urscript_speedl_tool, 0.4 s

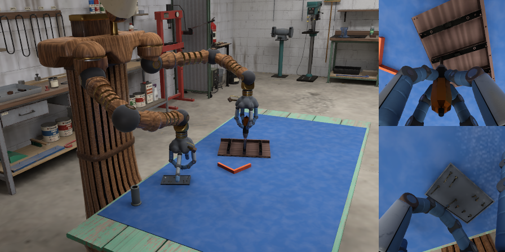R -59 813 1636, 0 100 0, -98 0 18, 0, tips 0 -6 162, 136 0 166, 0 7 162, -128 0 170. L 312 691 1939, -3 100 -7, -26 6 96, 25, tips 0 21 179, 22 0 178, 0 -24 179, -22 -1 178. Base. Camera 866, -1 33 94, 100 3 0

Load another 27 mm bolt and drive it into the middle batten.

speedl(in_tool([0.002, 0.000, 0.001, 0.00, 0.00, 0.00]), a=5) # right
rq_move(255) # right
set_thumb([0.000, 0.000, 0.000]) # right
set_index([0.000, 0.000, 0.000]) # right
set_middle([0.000, 0.000, 0.000]) # right
set_ring([0.000, 0.000, 0.000]) # right
speedl(in_tool([0.015, -0.021, -0.024, -0.11, -0.09, 0.00]), a=5) # left
rq_move(243) # left
set_thumb([0.000, 0.000, 0.000]) # left
set_index([0.000, 0.000, 0.000]) # left
set_middle([0.000, 0.000, 0.000]) # left
set_ring([0.000, 0.000, 0.000]) # left
set_base([0.000, 0.000, 0.000])
